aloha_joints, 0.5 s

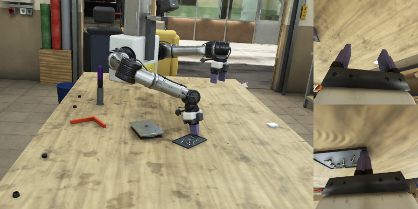R joints 98 51 -118 99 77 -60 -118, 572 -323 21, 25 -6 -97, 16 99 -2, 0. L joints 97 10 -82 79 95 -100 57, 557 -21 225, 0 -1 -100, 21 98 -1, 72. Torso joints 190. Base. Camera 1115 -1735 633, -45 84 -31, 87 49 6
[1.690, 0.182, -1.436, 1.370, 1.656, -1.748, 0.991, 0.77, 1.711, 0.886, -2.066, 1.733, 1.346, -1.052, -2.060, 0.00, 0.190, 0.000, 0.000, 0.000]

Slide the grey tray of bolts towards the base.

[1.689, 0.182, -1.436, 1.370, 1.656, -1.748, 0.991, 0.77, 1.680, 0.817, -2.048, 1.882, 1.277, -1.062, -1.950, 0.00, 0.190, 0.000, 0.000, 0.000]
